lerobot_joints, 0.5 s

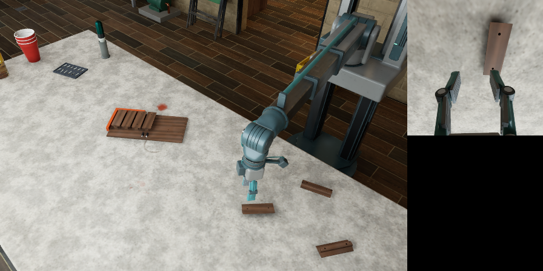R joints -8 91 188 188 -1 -90 45, 883 108 68, 2 -2 -100, 61 79 0, 48. Torso joints 555. Base. Camera 1471 478 936, -53 -51 -68, -69 72 0
{"j1.pos": -7.8, "j2.pos": 90.7, "j3.pos": 188.3, "j4.pos": 188.3, "j5.pos": -1.2, "j6.pos": -89.8, "j7.pos": 45.2, "grip.pos": 50, "t1.pos": 555.0, "forward.pos": 0.0, "left.pos": 0.0, "turn_left.pos": 0.0}

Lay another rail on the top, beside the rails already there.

{"j1.pos": -10.5, "j2.pos": 89.2, "j3.pos": 195.7, "j4.pos": 195.7, "j5.pos": -0.2, "j6.pos": -89.1, "j7.pos": 54.3, "grip.pos": 50, "t1.pos": 555.0, "forward.pos": 0.0, "left.pos": -0.1, "turn_left.pos": 0.0}
